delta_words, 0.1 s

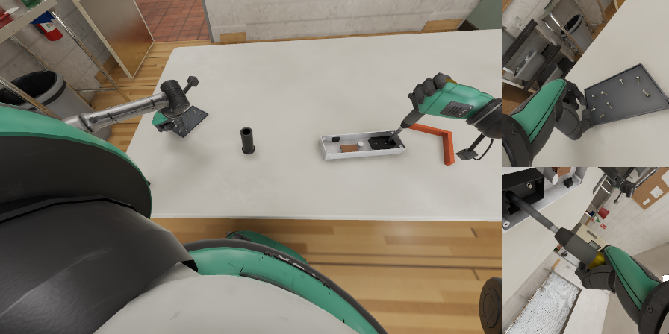R 438 316 409, 9 7 99, -99 8 9, 0, tips 35 62 103, 20 36 71, 5 35 70, -9 30 65, -22 29 64. L -315 479 438, -3 100 2, 92 3 -40, 2, tips 17 -35 106, 18 -59 108, 7 -43 74, -10 -40 66, -22 -39 60. Base. Head 26 54. Camera 500, -5 88 48, 100 6 0

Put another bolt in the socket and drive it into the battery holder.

R down 4 away 1 tipaway 0t499502499i502508486m499508486r499511489l499510484 L right 0 open 1t500500500i500500500m500500499r500500500l500500500 B500500500
